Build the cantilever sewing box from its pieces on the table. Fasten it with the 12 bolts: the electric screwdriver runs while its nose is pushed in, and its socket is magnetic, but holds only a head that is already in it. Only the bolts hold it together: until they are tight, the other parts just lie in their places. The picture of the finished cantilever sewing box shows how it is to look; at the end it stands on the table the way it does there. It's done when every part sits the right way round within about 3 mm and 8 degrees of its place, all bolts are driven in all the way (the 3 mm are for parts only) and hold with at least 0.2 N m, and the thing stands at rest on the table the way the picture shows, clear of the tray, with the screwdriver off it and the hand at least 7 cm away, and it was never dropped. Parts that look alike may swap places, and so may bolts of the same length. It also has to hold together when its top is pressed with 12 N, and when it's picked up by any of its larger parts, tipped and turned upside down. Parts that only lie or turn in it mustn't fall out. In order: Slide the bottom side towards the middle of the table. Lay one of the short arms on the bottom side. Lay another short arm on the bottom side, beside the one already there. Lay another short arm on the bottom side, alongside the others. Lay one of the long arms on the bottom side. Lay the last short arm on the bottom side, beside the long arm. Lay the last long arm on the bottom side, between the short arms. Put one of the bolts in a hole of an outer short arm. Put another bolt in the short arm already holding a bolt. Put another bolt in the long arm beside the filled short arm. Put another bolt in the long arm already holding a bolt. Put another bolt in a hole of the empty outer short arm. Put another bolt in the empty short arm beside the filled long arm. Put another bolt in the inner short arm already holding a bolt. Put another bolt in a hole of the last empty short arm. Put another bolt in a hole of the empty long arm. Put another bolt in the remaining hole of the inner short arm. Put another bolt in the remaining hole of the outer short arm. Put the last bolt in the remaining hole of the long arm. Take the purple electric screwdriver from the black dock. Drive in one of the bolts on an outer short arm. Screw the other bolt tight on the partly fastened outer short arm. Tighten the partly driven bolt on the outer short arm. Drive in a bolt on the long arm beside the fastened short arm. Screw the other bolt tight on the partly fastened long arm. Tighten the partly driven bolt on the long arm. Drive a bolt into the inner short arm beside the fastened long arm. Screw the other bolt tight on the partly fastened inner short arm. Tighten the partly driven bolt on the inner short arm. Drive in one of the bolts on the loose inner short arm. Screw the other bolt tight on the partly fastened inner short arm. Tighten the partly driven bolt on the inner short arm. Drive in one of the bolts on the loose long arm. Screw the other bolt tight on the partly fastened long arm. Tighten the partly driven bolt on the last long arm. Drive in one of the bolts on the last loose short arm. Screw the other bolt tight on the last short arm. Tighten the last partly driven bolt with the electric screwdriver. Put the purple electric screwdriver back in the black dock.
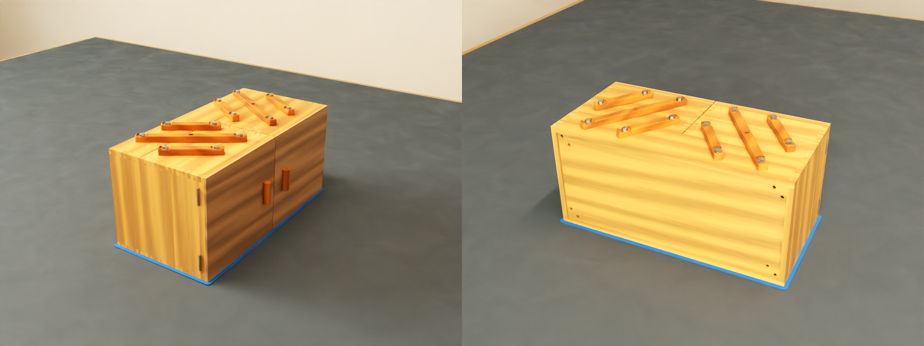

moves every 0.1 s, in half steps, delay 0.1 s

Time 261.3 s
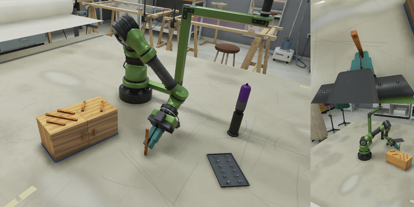C531 R505638413452557434419500559009e481548457

hold
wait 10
R498490502502500500500
R494474504504498498500
R485454515508496494500
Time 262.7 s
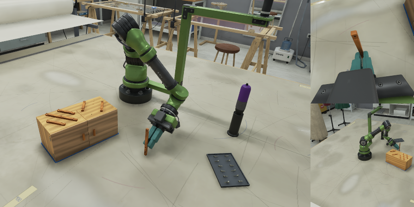C531 R505638413452558434419500559008e480547458

R475442525515492489500
R466438534523488485500
R458440536527486483500
R458444538529486483500
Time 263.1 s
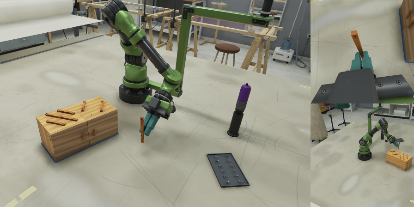C531 R500626418460568438416500554008e467535472

R460448536531486484500
R460450536531486484500
R458446536531486484500
R458446538531486486500e425524568
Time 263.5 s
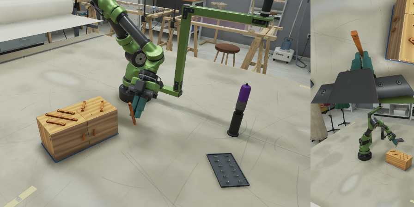C531 R491615426476584452411500545008e451529495

R456448536533484486500
R454452536537484486500
R452458534537482486500
R452464534539482488500
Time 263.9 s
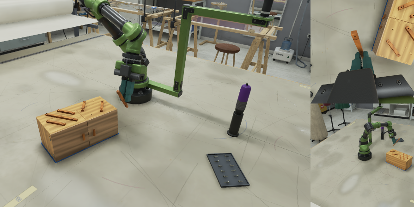C531 R482604434490595471406500534008e438534508

R454470532542480490500
R453480530544478490500
R453490528546478492500
R451500525546478494500
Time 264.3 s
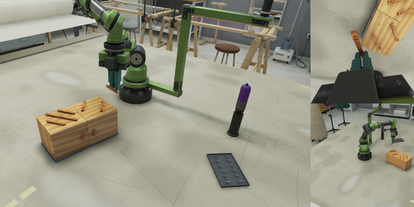C531 R472597441500600499402500520008e436535510

R449510521544476496500
R447522517544476498500
R448530511544474500500
R454538508540476502500
